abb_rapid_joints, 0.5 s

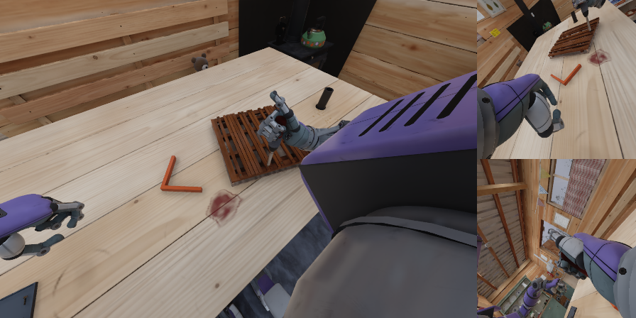R joints -25 72 15 115 21 66 123, 313 -239 245, -16 94 31, 96 7 27, 0, tips 67 94 79, 21 33 70, 4 34 70, -11 33 66. L joints 81 72 -54 126 88 -59 -13, 420 183 144, 0 1 -100, -48 88 1, 4, tips 18 -33 106, 18 -61 107, 6 -44 74, -10 -40 66. Torso joints 379. Base. Head -38 55. Camera 159 -45 488, 46 -36 -82, -62 -79 0
T_ROB_R: MoveAbsJ [-24.7,71.7,14.5,114.6,21.3,66.3,123.4], vmax, fine, tool0;
T_ROB_R: g_MoveTo 0.0;
T_ROB_R: Set_thumb [67.1,94.0,79.5];
T_ROB_R: Set_index [21.5,33.4,69.5];
T_ROB_R: Set_middle [4.5,34.1,69.8];
T_ROB_R: Set_ring [-11.4,33.0,65.9];
T_ROB_L: MoveAbsJ [80.6,72.2,-54.0,126.4,87.6,-59.1,-13.0], vmax, fine, tool0;
T_ROB_L: g_MoveTo 3.9;
T_ROB_L: Set_thumb [17.8,-33.4,105.9];
T_ROB_L: Set_index [18.2,-61.1,107.4];
T_ROB_L: Set_middle [6.1,-43.6,73.9];
T_ROB_L: Set_ring [-10.3,-39.9,66.4];
Set_torso [379.4];
Set_base [0.0,0.0,0.0];
Set_head [-38.0,54.6];

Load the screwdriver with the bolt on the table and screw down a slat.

T_ROB_R: MoveAbsJ [-23.4,72.0,12.8,114.0,21.3,66.5,122.8], vmax, fine, tool0;
T_ROB_R: Set_thumb [63.6,96.2,79.4];
T_ROB_R: Set_index [21.8,33.7,65.0];
T_ROB_R: Set_middle [4.9,37.0,63.2];
T_ROB_R: Set_ring [-11.3,36.1,59.5];
T_ROB_L: MoveAbsJ [80.6,72.2,-54.0,126.5,87.7,-59.1,-13.0], vmax, fine, tool0;
T_ROB_L: g_MoveTo 3.8;
T_ROB_L: Set_thumb [17.8,-33.6,105.9];
T_ROB_L: Set_index [18.1,-61.0,107.4];
T_ROB_L: Set_middle [6.0,-43.6,74.1];
Set_base [-0.1,0.0,0.0];
